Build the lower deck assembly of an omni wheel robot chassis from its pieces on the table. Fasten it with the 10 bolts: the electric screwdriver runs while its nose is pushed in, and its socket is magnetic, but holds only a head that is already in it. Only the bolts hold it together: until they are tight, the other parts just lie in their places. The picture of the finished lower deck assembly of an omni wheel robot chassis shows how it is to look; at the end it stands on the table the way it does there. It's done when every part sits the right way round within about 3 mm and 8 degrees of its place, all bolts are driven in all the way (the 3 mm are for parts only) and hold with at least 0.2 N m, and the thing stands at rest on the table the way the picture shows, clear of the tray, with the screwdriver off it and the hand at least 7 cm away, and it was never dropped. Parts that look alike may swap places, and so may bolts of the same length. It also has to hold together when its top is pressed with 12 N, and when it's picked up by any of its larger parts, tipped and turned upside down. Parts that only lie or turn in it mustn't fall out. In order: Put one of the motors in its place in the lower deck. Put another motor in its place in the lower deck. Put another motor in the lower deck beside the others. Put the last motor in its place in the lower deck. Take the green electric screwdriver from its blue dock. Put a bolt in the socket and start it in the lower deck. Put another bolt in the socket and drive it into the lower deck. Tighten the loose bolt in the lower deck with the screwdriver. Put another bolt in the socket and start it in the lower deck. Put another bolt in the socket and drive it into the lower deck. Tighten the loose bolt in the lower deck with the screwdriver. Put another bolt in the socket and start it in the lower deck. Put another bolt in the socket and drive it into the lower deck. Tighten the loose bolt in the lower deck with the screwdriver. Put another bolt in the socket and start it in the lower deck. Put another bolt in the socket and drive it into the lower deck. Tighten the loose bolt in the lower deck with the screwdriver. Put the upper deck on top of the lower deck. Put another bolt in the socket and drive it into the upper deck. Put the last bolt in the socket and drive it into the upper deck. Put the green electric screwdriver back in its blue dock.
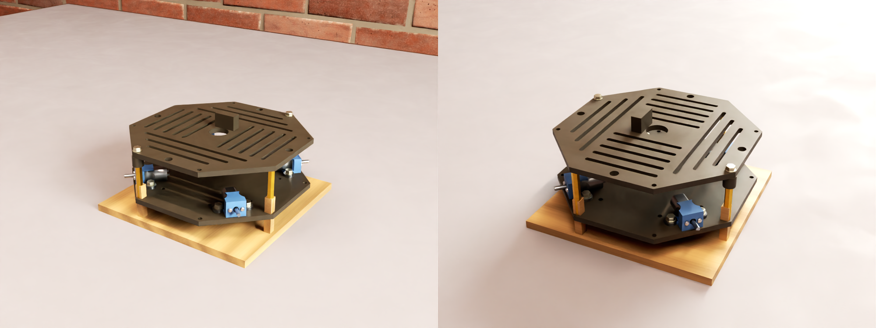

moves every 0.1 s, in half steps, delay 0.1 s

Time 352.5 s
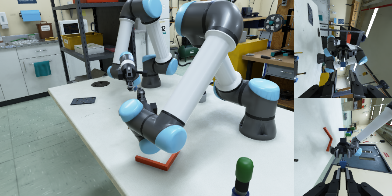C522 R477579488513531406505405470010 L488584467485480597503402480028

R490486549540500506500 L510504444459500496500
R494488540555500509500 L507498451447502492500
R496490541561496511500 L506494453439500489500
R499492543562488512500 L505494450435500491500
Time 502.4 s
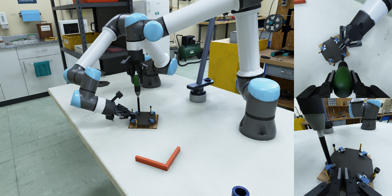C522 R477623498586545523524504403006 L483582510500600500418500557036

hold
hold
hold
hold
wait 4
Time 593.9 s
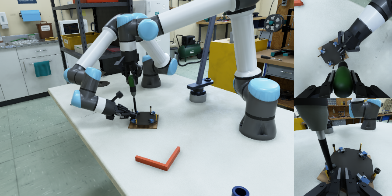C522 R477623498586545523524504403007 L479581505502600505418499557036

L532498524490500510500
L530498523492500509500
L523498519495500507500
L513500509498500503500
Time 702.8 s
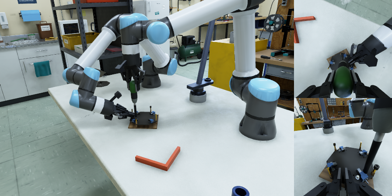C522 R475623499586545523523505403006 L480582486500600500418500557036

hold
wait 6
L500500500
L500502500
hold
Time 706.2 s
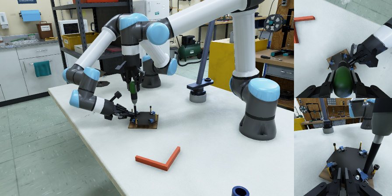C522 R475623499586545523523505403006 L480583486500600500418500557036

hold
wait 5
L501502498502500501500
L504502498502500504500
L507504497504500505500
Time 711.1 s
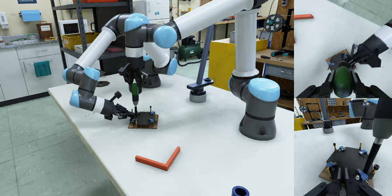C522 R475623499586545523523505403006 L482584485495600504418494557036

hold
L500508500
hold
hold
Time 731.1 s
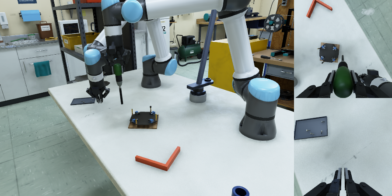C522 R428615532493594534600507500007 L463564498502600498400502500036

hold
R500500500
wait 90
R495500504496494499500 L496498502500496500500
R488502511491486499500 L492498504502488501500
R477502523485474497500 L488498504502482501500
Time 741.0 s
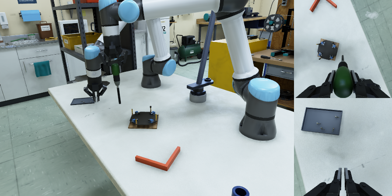C522 R418615541491599511592504538007 L459564499501600500402501480036

R455502544476446486500 L485498504499480502500
R456502542477446484500 L484498506500478500500
R458502544479446481500 L484496506502478501500
R458500546482446477500 L484496506500480503500
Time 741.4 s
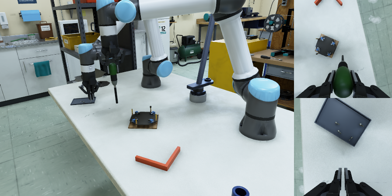C522 R410616550501600495573503568007 L456563500501600500406501466036

R456500545486448475500 L482498505500480503500
R458502544488448475500 L485502504500484500500
R459502545489448473500 L488506504500490500500
R467506538493456478500 L489508505500494500500
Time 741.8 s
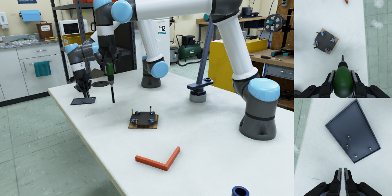C522 R400616560523597489540501592007 L452564501500600500411500454036

R475512529497468483500 L489510505
R487520515500480490500 L491512503
R495528507 L492512501
R500524503501498498500 L494508501
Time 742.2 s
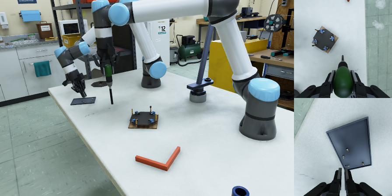C522 R396620565536593493520500598007 L450566502500600500412500453036

hold
hold
hold
hold
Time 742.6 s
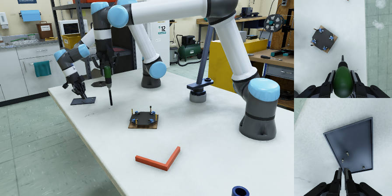C522 R396622566536593493520499598007 L449567502500600500412500453036

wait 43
R498500499500500500506
R495500504500494500500
R486500512500486500500
R479500520500482500497
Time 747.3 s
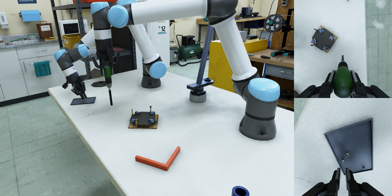C522 R395622566536593495516499599013 L449567502500600500412500453036

R478500521500480500500
R484500516500484500500
hold
hold
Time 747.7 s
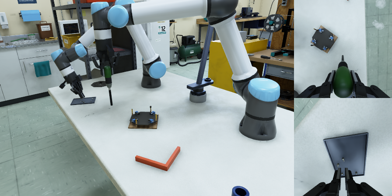C522 R391622570537593499504500600009 L450567502500600500412500453036

hold
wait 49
R500500500500500500503
R499504502500500500503
R499508502500500500495
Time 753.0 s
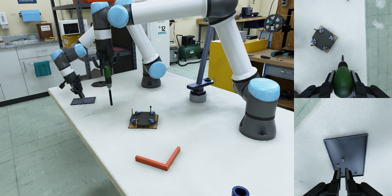C522 R391622570537593499504499600012 L449567502500600500412500453036

R500510500
R498510499
R500510500
R499510502
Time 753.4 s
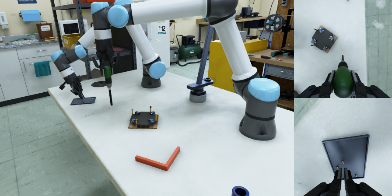C522 R391624570537593499504499600006 L449567502500600500412500453036

R499510502
R500510500
R501510498
R500510500
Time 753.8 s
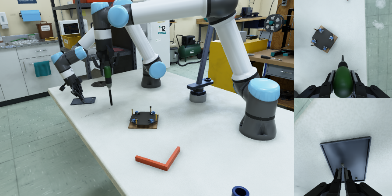C522 R391626570537593499504499600006 L449567502500600500412500453036

R500508500
R500506500
R500500500
hold
hold
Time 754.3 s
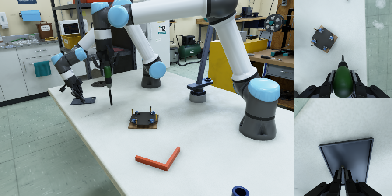C522 R391627570537593499504499600006 L449567502500600500412500453036

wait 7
R500502500
hold
R500502500500500500495
hold
hold
hold
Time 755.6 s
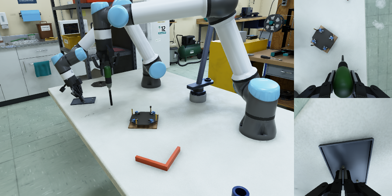C522 R391627570537593499504500600002 L449567502500600500412500453036

hold
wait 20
R502490501
R502476501
R502456494
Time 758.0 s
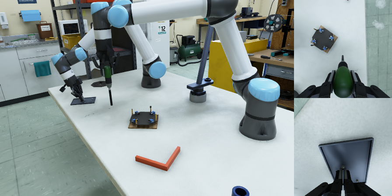C522 R391626570537593499504499600002 L449567502500600500412500453036

R507442486500502500500
R512450476501514506500
R513472470502528511500
R515490464503540517500
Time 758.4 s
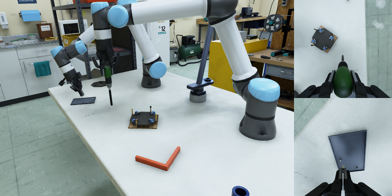C522 R393616566533594497512499599002 L449567502500600500412500453036

R516498463505550521500
R517500461508556523500
R519500462510558524500
R519500462513556524500
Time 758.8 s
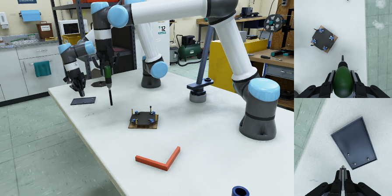C522 R396615558516598492549499587002 L449567502500600500412500453036

R519502462515556520500
R519502462517556517500
R518500464519556515500
R521500463522556513500
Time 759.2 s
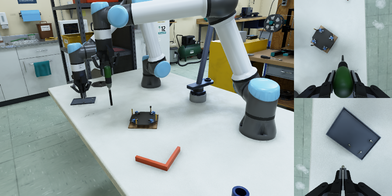C522 R401615550499600501581500559002 L449567502500600500412500453036

R521500463522556510500
R520500465523556509500
R520500465523556506500
R522500464525556503500
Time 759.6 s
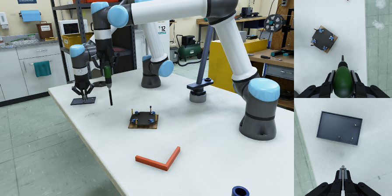C522 R405615542495598519598501519002 L449567502500600500412500453036

R522500464526556498500
R522500464525558496500
R522500464525558493500
R523500463523556492500
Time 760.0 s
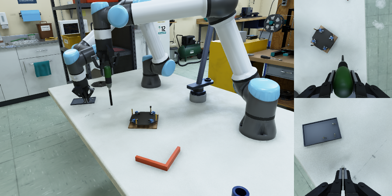C522 R410615534508593536597501476002 L449567502500600500412500453036

R523500463522556489500
R525500461520558485500
R523500463520558482500
R523500463516558480500
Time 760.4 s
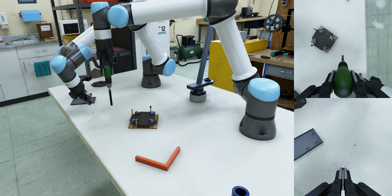C522 R415615525532585542578502438002 L449567502500600500412500453036

R523500463515558479500
R523498460513558478500
R521500459510560475500
R521500459507560473500
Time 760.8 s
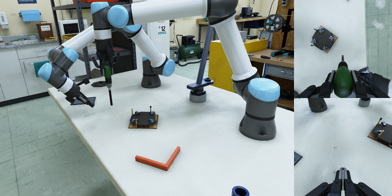C522 R421615517559574532546502411002 L449567502500600500412500453036

R521498459504560473500
R520498460503556475500
R516496463499552477500
R512504472497540483500
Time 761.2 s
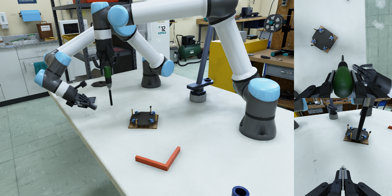C522 R426615508580560505505501400002 L449567502500600500412500453036

R506512485497524491500
R517512493496512495500
R536506494
R557502491
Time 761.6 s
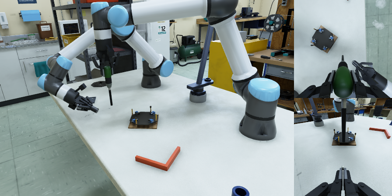C522 R430617504584554491490500401002 L449567502500600500412500453036

R572502491
R565500494
R547498496
R523498499
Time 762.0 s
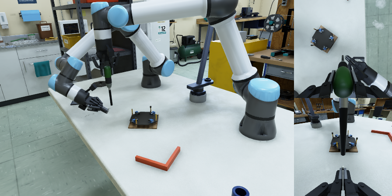C522 R445617503583555491489500401002 L449567502500600500412500453036

R510500500
hold
hold
hold
hold
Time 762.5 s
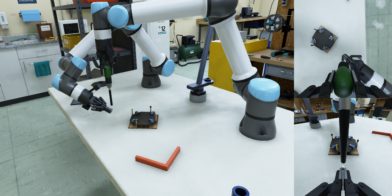C522 R446617503583555491489500401002 L450567502500600500412500453036

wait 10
L500504500
L499510502
L499514502
L500514500
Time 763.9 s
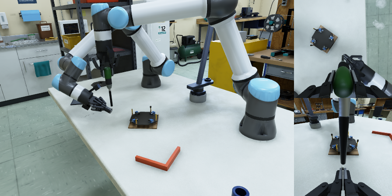C522 R446617503583555491489500401002 L449569502500600500412500453036

L500512500
R500498500 L500508500
L500506500
L500504500
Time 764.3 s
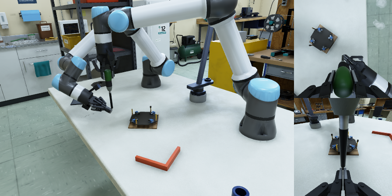C522 R446617503583555491489500401002 L449572502500600500412500453036

L500502500
L500502500
L500502500500514500500
L500502500500532500500
L500502500500544500500
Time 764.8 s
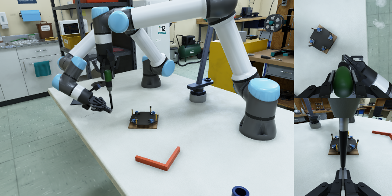C522 R446617503583555491489500401002 L449572502500600500409500460036

L500502500500546500500
L502502501500544500500
L502502501500544500500
L500502500500546500500
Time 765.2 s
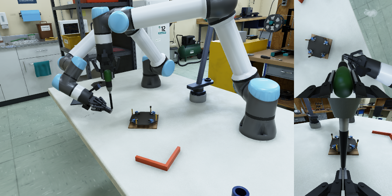C522 R446617503583555491489500401001 L450572502500600500400500493036

L500502500500546500500
L501502498501544498500
L501502498501544498500
L500502500500546500500
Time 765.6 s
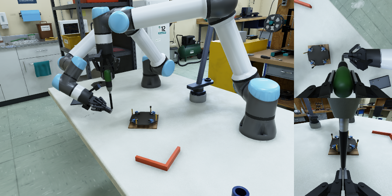C522 R446617503583555491489500401002 L450572502500600501405500532036

L500502500500546500500
L500502500500544500500
L500502500500544500500
L500502500500546500500
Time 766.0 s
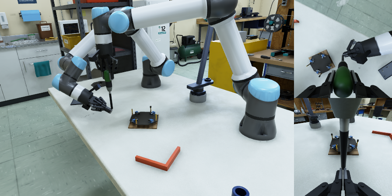C522 R446617503583555491489500401002 L449572502500600500422499562036

L500502500501544498500
L500504500501544498500
L500504500500544500500
L500504500500532500500
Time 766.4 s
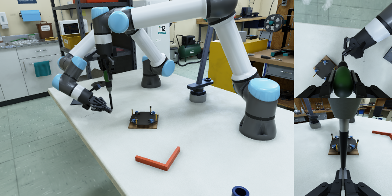C522 R446617503583555491489500401002 L449572502500600501444499583036

L500504500
hold
hold
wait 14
L500500500
